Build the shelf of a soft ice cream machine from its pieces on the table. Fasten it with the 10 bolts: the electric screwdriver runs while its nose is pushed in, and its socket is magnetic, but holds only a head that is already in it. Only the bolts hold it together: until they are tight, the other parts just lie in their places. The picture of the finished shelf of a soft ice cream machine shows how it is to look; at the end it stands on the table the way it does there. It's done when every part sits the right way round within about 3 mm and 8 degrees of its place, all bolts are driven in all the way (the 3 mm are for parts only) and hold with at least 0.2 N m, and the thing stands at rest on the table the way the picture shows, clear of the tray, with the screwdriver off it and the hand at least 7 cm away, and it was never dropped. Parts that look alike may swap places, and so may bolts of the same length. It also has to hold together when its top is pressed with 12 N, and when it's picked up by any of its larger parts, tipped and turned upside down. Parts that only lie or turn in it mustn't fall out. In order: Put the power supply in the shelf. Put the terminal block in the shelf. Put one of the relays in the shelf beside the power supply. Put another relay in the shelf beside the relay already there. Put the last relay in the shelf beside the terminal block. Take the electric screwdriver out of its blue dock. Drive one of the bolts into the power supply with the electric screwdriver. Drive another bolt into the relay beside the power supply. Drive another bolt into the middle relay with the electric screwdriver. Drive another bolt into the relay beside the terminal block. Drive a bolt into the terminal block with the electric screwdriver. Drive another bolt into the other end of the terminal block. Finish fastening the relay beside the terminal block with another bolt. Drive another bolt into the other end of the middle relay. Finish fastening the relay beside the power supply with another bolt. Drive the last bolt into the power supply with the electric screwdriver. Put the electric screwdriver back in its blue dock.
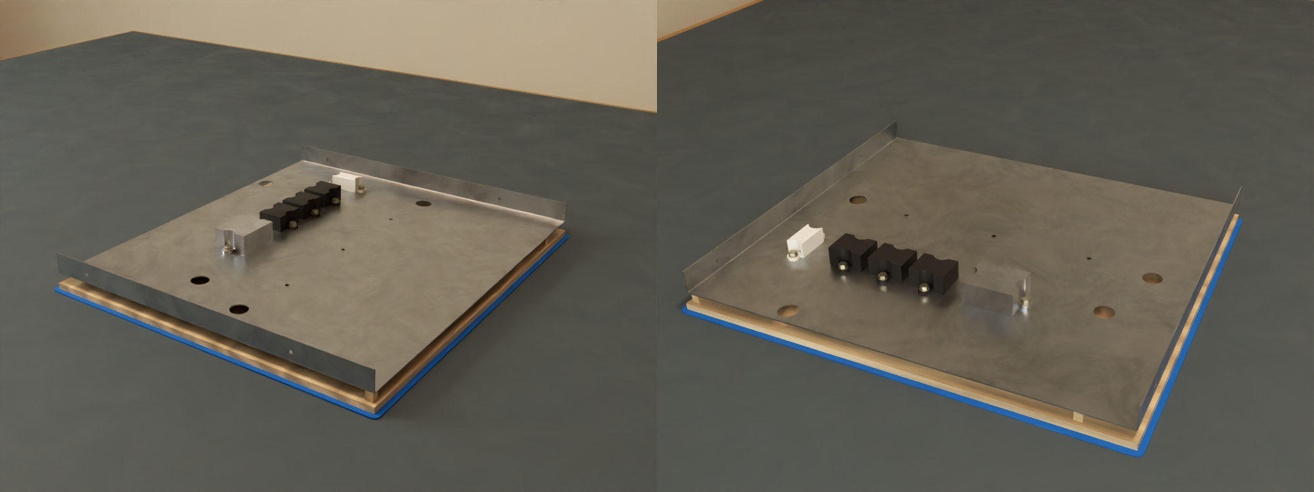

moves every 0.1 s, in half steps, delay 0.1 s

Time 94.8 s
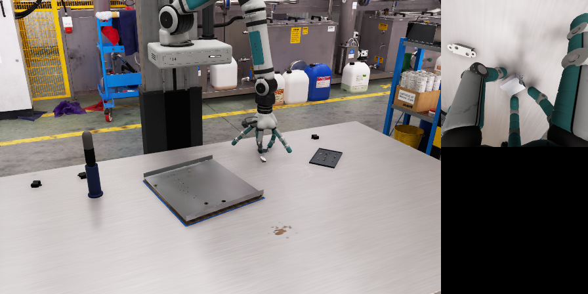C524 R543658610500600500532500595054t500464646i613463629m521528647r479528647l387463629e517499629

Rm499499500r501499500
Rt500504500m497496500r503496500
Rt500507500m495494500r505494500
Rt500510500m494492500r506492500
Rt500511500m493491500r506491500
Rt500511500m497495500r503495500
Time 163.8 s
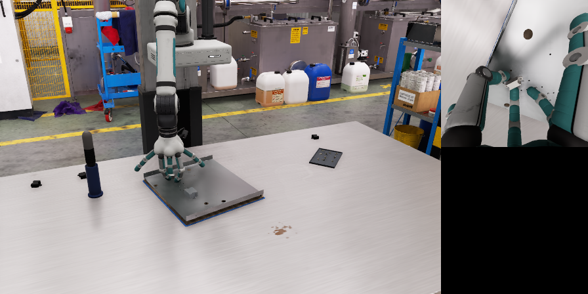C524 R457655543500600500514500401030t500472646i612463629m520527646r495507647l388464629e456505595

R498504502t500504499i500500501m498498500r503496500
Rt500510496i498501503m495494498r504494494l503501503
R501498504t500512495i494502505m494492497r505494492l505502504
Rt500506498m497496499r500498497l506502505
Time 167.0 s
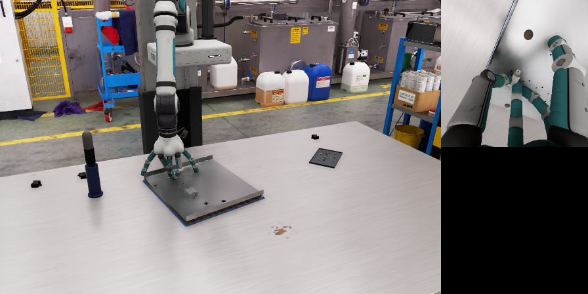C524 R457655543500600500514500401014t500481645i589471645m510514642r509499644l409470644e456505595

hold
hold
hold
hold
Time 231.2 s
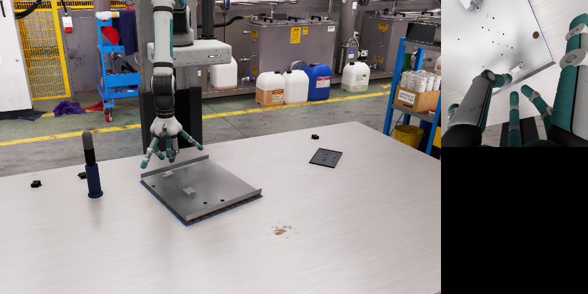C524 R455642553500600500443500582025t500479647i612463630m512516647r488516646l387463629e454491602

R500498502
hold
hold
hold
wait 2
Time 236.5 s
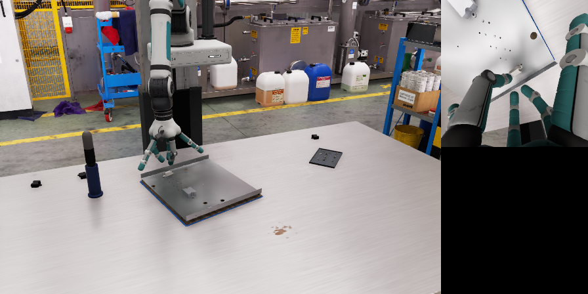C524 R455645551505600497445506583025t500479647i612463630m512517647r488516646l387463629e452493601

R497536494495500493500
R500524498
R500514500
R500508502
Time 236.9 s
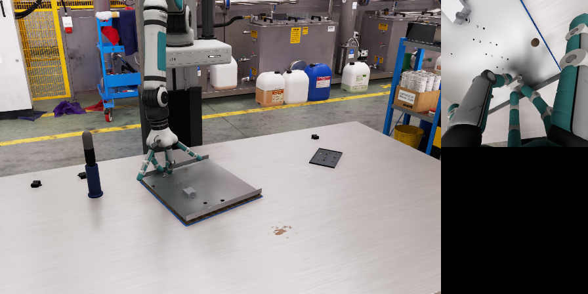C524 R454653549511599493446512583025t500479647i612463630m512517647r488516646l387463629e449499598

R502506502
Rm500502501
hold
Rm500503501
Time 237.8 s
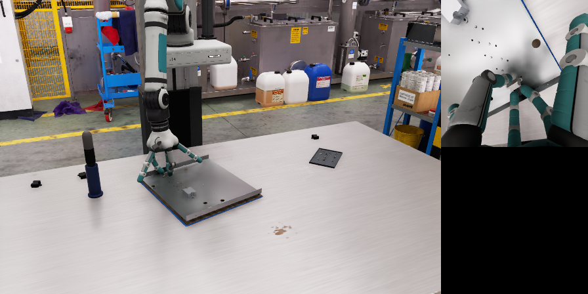C524 R454654549510599492445512583023t500481647i612463630m512515646r488516647l387463629e449500597

R501504504t500506500m497497500r503496500
Rt500506500m496496500r504495499
Rt500506500m496496500r504495499
Rt500502499m499500500r501499499
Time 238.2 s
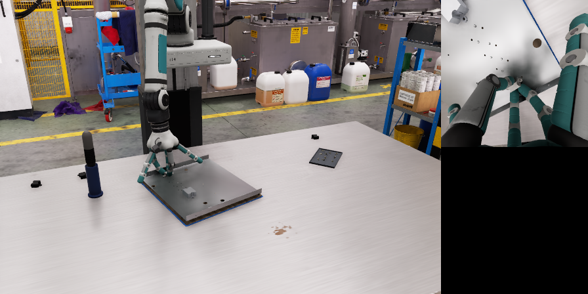C524 R454654549510599492446512583013t500486648i612463630m509511648r491512647l387463629e449500597

Rt500507495i498501502m497495496r503495496l501500501
Rt500512492i495502505m494491493r506491494l504501504
R500500500t500515491i494502505m493489492r507489493l507502506
Ri494502505m494490493l507502506
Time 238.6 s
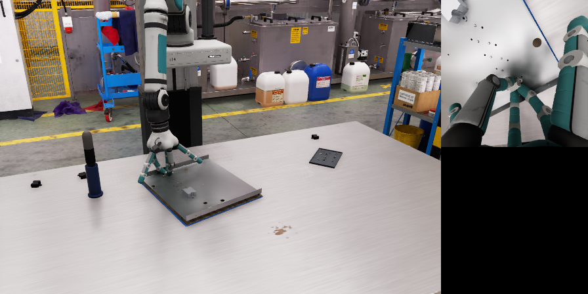C524 R454655549511599492446512583011t500487647i610464632m508511646r492512646l389464631e449500597

Ri494502505l506502505
Ri494502505l506502505
Ri494502505l506502505
Ri496501503m495490494
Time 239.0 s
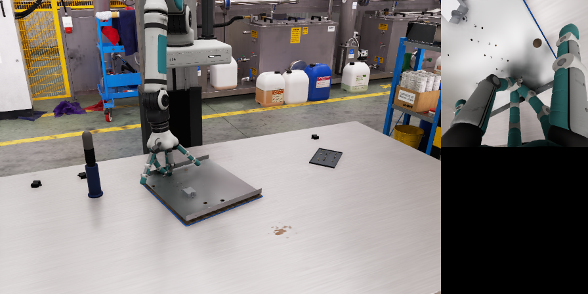C524 R454655549511599492446512583010t500488646i602467639m507511646r492511646l398467638e449500597

Rr505490494
Rm495489494
hold
R500498502
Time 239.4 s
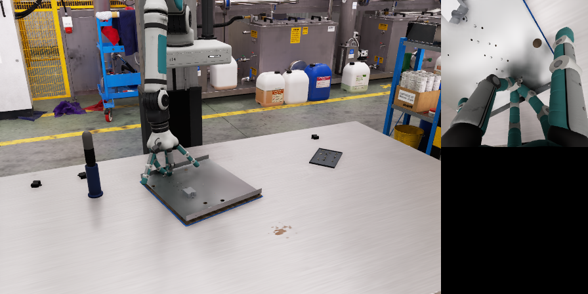C524 R454655549511599492446512583010t500488646i600467640m507511646r492511646l400468640e449500597

hold
Rm496489493
hold
hold
hold
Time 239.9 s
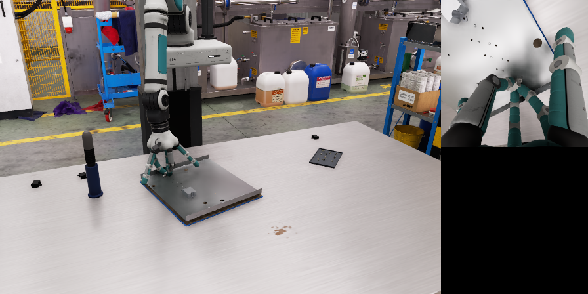C524 R454655549511599492446512583010t500487646i600467640m508510646r492511646l400468640e449500597

hold
Rr504490494
Rm496488493
hold
hold
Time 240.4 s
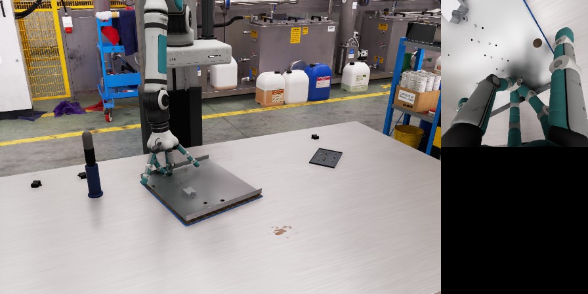C524 R454655549511599492446512583010t500487647i600467640m508510646r492511646l400468640e449500597

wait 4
Rr503490495
hold
Rm497488493
hold
hold
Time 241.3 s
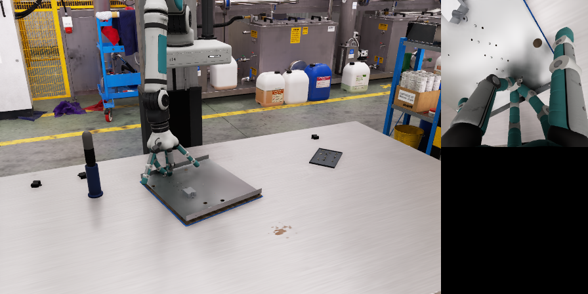C524 R454655549511599492446512583010t500487647i600467640m508510646r492511646l400468640e449500597

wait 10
Rm498488493
hold
hold
Rr502489495
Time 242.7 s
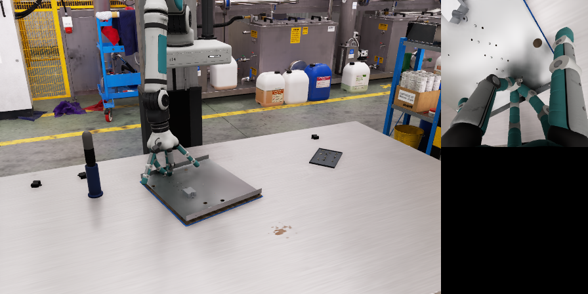C524 R454655549511599492446512583010t500487647i600467640m508510645r492511646l400468640e449500597

hold
Rt500515491
hold
R500496500
R498494500500500502500
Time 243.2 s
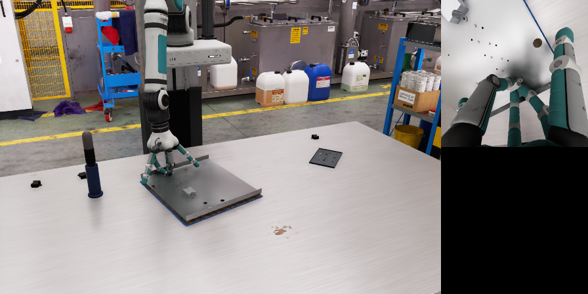C524 R454655549511599492446512583010t500487647i600467640m508510645r492511646l400468640e449500597

R498490498503502504500m498488494
R499486494505504505500
R497486492505504505500
R495492495505502505500
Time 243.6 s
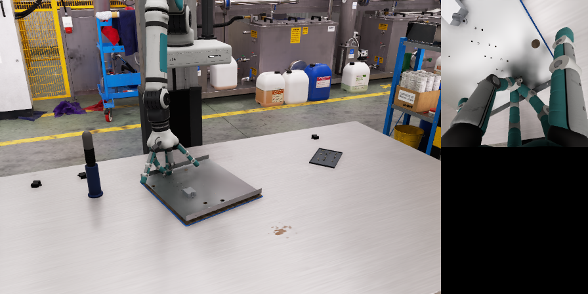C524 R454653548508599494447509584010t500487647i600467640m508510646r492511646l400468640e450499597

R496496499503502506500
hold
R500498500
hold
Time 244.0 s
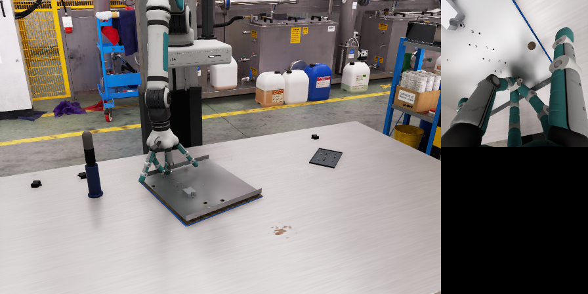C524 R453652548505600497448506585010t500487647i600467640m508510646r492511646l400468640e451499597

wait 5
Rr501489495
hold
hold
hold
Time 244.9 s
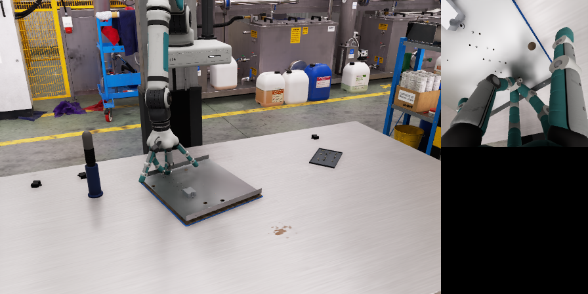C524 R453652547505600496448506585010t500487647i600467640m508510646r492511646l400468640e451499597

hold
R500502502500500498500
R503506504501502496500
R503510504
R500510502500502498500
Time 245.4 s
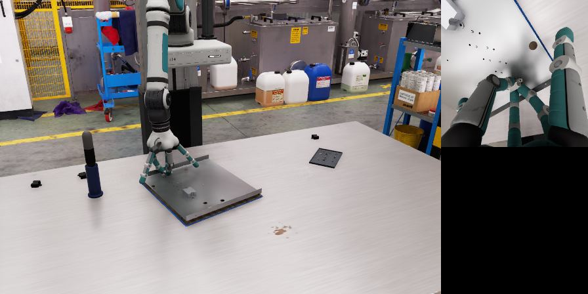C524 R454653548507600497448506585010t500487647i600467640m508510646r492511646l400468640e451500597

R500508502
R498504500
R500502500
R500502500
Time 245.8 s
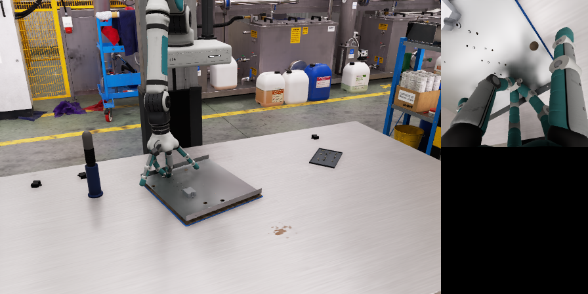C524 R454655548507600497449506586010t500487647i600467640m508510646r492511646l400468640e451502596

hold
hold
Rm499488494
Rr501490495
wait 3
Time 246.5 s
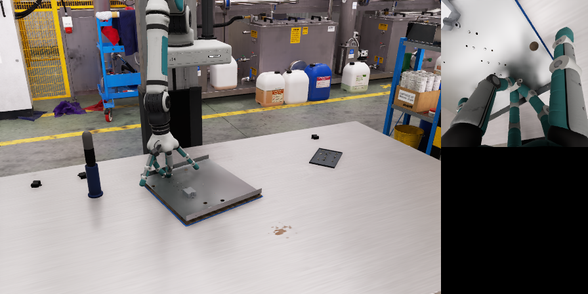C524 R454655548507600497449506586010t500487647i600467640m508510646r492511646l400468640e451502596

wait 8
Rt501516490
Rt501516490r501490496
Rt501516490
hold
hold
Rt501516490
Rt501516490
Rt501516490
Rt501516490
Rt501516490
Rt501516490r500490496
Rt501516490
Rt501516490
Rt501516490
Rt501516490
Rt501516490
Rt501516490
Rt501516490
Rt501516490
Rt501516490
Rt501516490
Rt501516490
Rt501516490
Rt501516490
Rt501516490
Rt501516490
Rt501516490
Rt501516490
Rt501511493m498492496r501494497
R500500502t500503498m500497499r500498499
R500498502t500499500m501500500r499500500
Rm501501500r499501500
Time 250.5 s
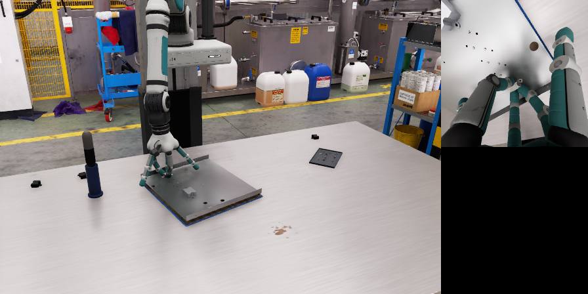C524 R454655548507600497449506586011t500486647i600467640m508510646r492511646l400468640e451502596

hold
Rt500500499m501501500r499501500
Rt500497499m503503500r497503500
Rt500494499i505499496m504505500r496504500l495498496
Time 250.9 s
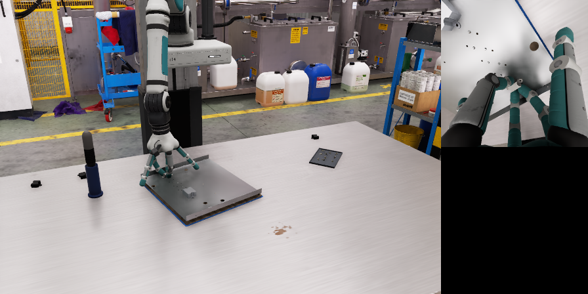C524 R454655548507600497449506586014t500485647i600467640m509512646r491513646l400468640e451502596

Rt500495500i506498496m504505500l493498494
Rm502503501l493498494
Ri509497492m501503502r500500501l491497493
Ri509497493m501504502l493498494
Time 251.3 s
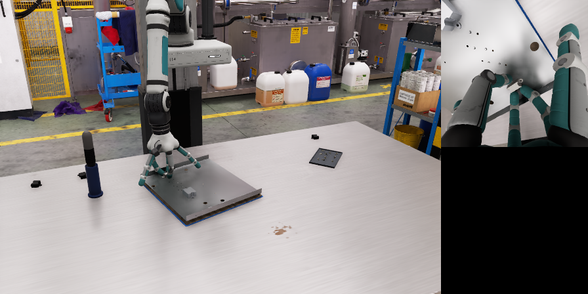C524 R454655547507600497449506586024t500480646i604466637m512515645r488517646l394466635e451502596

Rm501504502l495498496
hold
Ri501500499m501505502l499500499
hold
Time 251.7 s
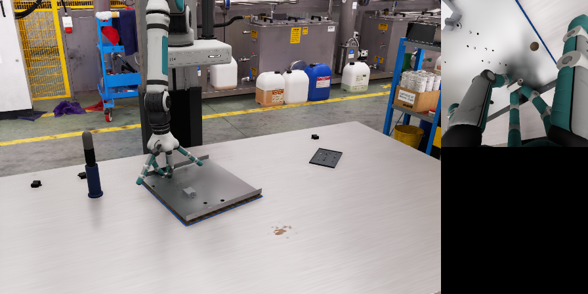C524 R454655547507600497449506586024t500480646i611464630m512515646r488516647l387463629e451502596

R500498502l499500499
R500496502i502499498l497499497
R499492504m502505502
R499482504
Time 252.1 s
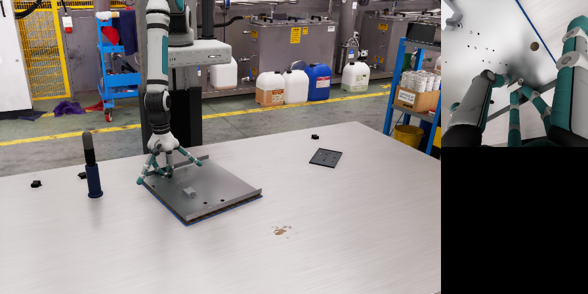C524 R454654548507600497449506586025t500480646i612464630m513518647r488516647l389464631e451501596

R498472502t500498501i501500499m503506501r498502500
R501462506503500504500t500494500m503504499r496505500
R504456509504500509500t500491500m504504499r495508500
R506462511504500511500t500490500m505506499r494509500
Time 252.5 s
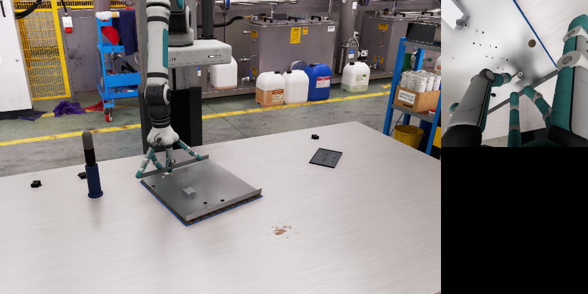C524 R454647549504600498449504586036t500474647i611464631m516523647r485520647l389464631e452495599

R504472509504500509500t500490500i502499498m505506499r494509500
R501484506
Rm502502500
Rt500499500
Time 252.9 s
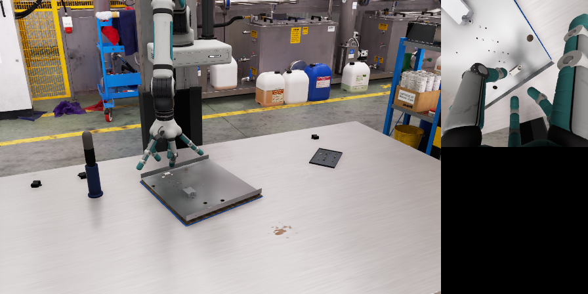C524 R455643550500600500449500586055t500464647i613463629m521529646r480528647l389464631e454493601

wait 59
Rt500499500m501501500r499501500
Rt500488503m507510503r493510503
Rt500472505m518525505r482525505
Rt500456501m526535501r474535501
Rt500460497m525534496r475534496
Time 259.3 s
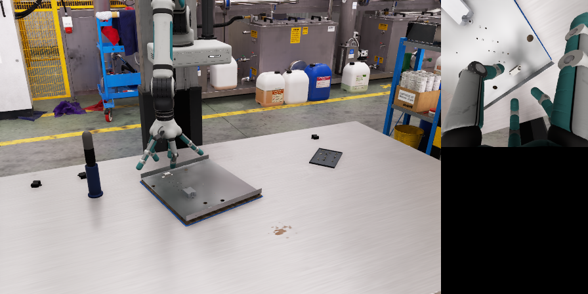C524 R455643550500600500449500586095t500444651i613463629m532545651r468545652l388464630e454493601

Rt500476496m516522495
Rt500488497
hold
Rt500498499
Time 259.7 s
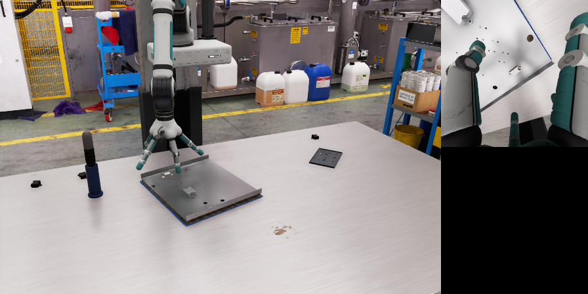C524 R455643550500600500449500586158t500412647i613463629m552572647r448572647l388464630e454493601

hold
R496496503t500506500m498498500r502497500l499500499
R491490504500494500500t500509500m496495500r504495500
R478482504500484500500t500511500m495493500r505492500
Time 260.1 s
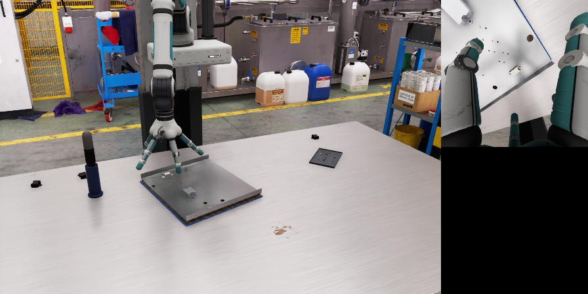C524 R454643550500600500449500586158t500412647i613463629m552572647r448572647l388464630e454492601

R458476505500472500500t500510500m494492500r506492500l498499498
R442476506500460500500t500507500m494492500r506492500
R432482508500452500500t500505500m494492500r506492500
R430488506500448500500t500504500m494492500r506491500
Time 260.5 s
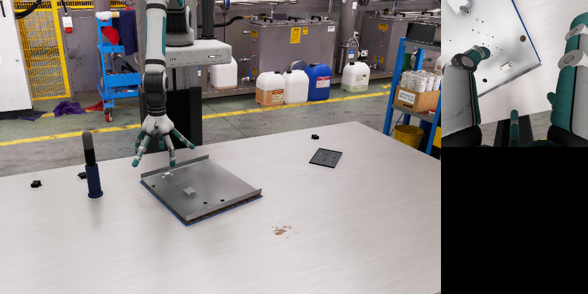C524 R445639551500600500429500571134t500426647i613463629m544561647r456561647l388464630e447489604

R427494503500448500500t500505500m494492500r507491500
R427498501500448500500t500506500m494492500r507491500
R426502507500448500500t500507500m494491500r507491500
R426502509500448500500t500508500m494491500r507490500
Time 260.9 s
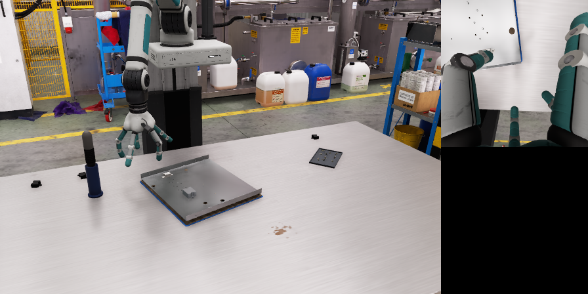C524 R431638551500600500410500543115t500431647i613463629m538553647r463551647l388464630e440489605

R428500507500448502500t500508500m494491500r507490500
R428500505500446502500t500508500m493491500r507490500
R425504503500446500500t500508499m493491499r507491496
R425506501500448500500t500508499m493491495r507491492
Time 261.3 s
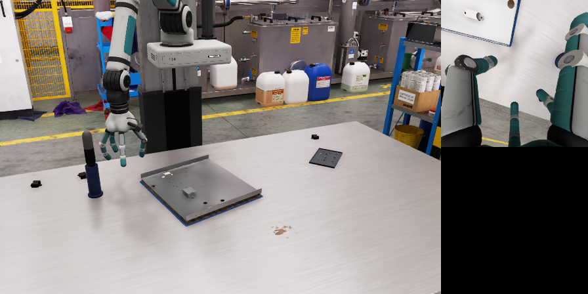C524 R414639553500600500400500500087t500442647i613463629m530541647r472538647l388464630e429491606

R425508503500448500500t500509500m493491491r506491489
R428508505498448500500t500510500m494491489r504494492
R430508504498448502500t500511496m497496494r503496494
R430508504500448502500t500511492m497496494r502497496
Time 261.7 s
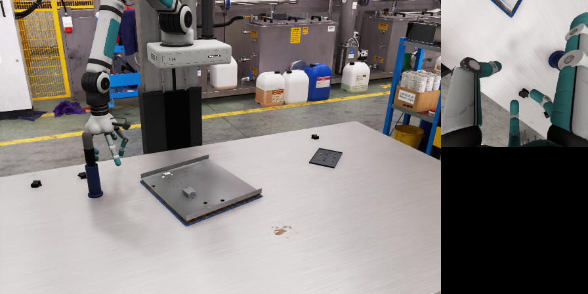C524 R400641553501600500406501467064t500452647i613463629m521530639r479528636l388464630e423494606

R430512506500446500500t500511489m498497497
R430520506500448500500t500510491m499499499
R434526504498454502500t500511496i498501502m496494496r505493497l501500501
R446528503500462502500t500514495i495502504m491488491r509488492l503501503
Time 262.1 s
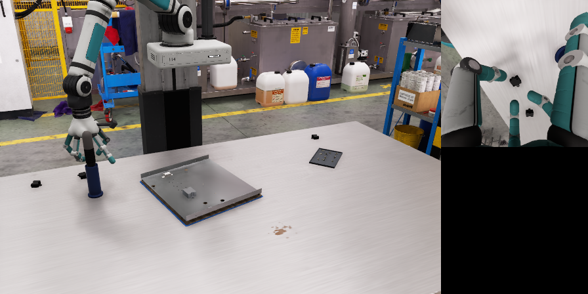C524 R384644554501600500426501433049t500467635i613463629m519526634r481526632l388464630e414500607

R466522504500474500500t500519489i493502506m487482486r512484488l506502505
R482514503500486500500t500491503i501500499m503504503r496505503l501500501
Rt500488503i504499496m507510507l496499496
R500500502
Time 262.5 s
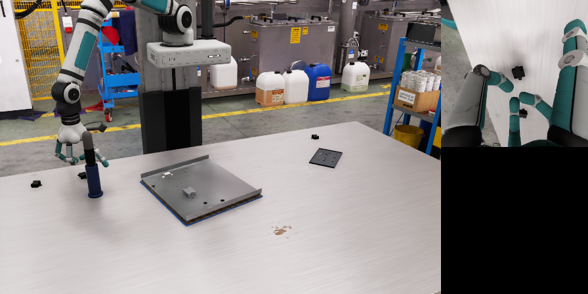C524 R376649554501600500442501419027t500476632i609465632m512517628r488517628l391464633e409506607

R500498502
Rr499502501l497499497
Rl497499497
hold
